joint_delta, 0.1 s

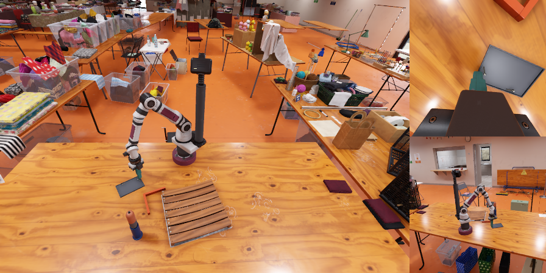R joints 11 37 122 -6 25 -113, 327 -64 20, 0 0 -100, 100 8 0, 0. Camera 667 728 979, -61 -50 -62, -66 75 5

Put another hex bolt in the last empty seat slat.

R497505486498509500500
